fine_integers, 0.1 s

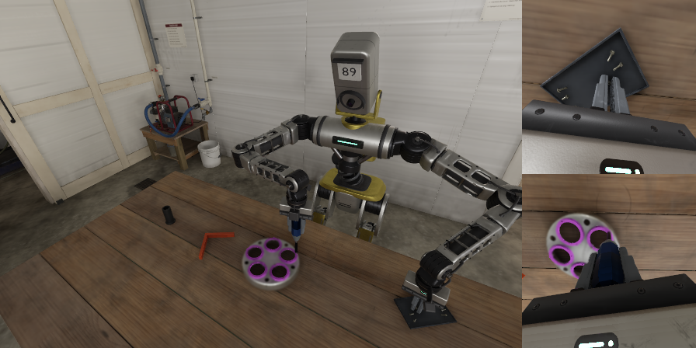R 406 -64 175, 0 0 -100, -25 97 0, 33. L 386 355 16, 0 0 -100, -11 -99 0, 6. Base. Camera 1021 246 854, -68 -50 -54, -55 83 -7
40637,-6357,17501,-3914,31149,-1,3326,38593,35524,1586,31367,-1702,19,601,0,0,0

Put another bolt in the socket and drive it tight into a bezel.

40638,-6357,17401,-3916,31157,0,2326,38540,35446,1526,31370,-1704,30,2101,-8,4,-2
